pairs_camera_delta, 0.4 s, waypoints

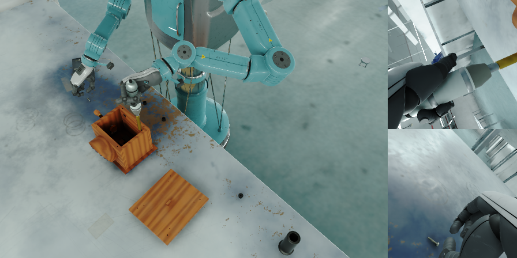R -451 -147 1360, -3 61 79, -77 49 -41, 3, tips 17 34 106, 18 60 108, 6 44 74. L -179 -43 883, -24 94 -24, 97 23 -6, 0, tips 64 -97 78, 21 -30 75, 5 -29 63. Base. Camera 1042, 1 -59 -80

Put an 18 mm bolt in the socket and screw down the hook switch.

R: position x=+8 y=+29 z=+26 rotation rx=-0.5 ry=-0.1 rz=+0.7 thumb thumb_x=+0 thumb_y=+1 thumb_z=+0 index index_x=+0 index_y=-1 index_z=+0 middle middle_x=+0 middle_y=+0 middle_z=+0 | L: position x=+0 y=-1 z=+0 rotation rx=+0.2 ry=+0.0 rz=+0.0 thumb thumb_x=+1 thumb_y=+1 thumb_z=+1 index index_x=+1 index_y=-1 index_z=-8 middle middle_x=+0 middle_y=-5 middle_z=-5
